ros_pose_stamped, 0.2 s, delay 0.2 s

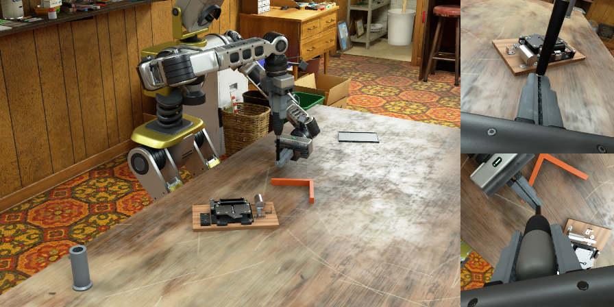R 450 -140 254, 3 6 -100, 90 -43 0, 32. L 450 -129 89, 0 -97 -23, -100 0 0, 1. Base. Camera 1278 -1694 853, -50 78 -38, 84 53 -2
right_pose: {position: {x: 0.4497, y: -0.1398, z: 0.2542}, orientation: {x: -0.846, y: -0.531, z: -0.031, w: 0.018}}
right_gripper: {position: 0.0322}
left_pose: {position: {x: 0.4500, y: -0.1292, z: 0.0888}, orientation: {x: 0.554, y: -0.555, z: 0.439, w: 0.438}}
left_gripper: {position: 0.0014}
base: {forward: 0.0000, left: 0.0000, turn_left: 0.000}

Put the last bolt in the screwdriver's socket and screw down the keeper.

right_pose: {position: {x: 0.4503, y: -0.1407, z: 0.2520}, orientation: {x: -0.918, y: -0.395, z: -0.031, w: 0.014}}
right_gripper: {position: 0.0000}
left_pose: {position: {x: 0.4502, y: -0.1291, z: 0.0905}, orientation: {x: 0.553, y: -0.553, z: 0.441, w: 0.439}}
left_gripper: {position: 0.0003}
